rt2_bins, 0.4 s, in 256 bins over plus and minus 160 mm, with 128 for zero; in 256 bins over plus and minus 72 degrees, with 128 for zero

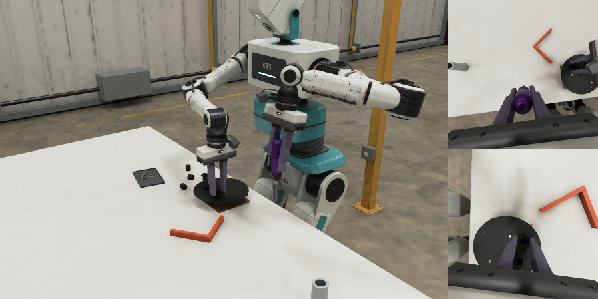R 418 95 65, -1 -1 -100, 100 5 -1, 31. L 360 334 236, 17 0 -98, 5 -100 0, 33. Base. Camera 1081 1237 751, -48 -79 -38, -85 52 -2

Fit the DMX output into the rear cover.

0 128 128 121 128 128 128 255 128 128 128 128 128 128 209 128 128 128
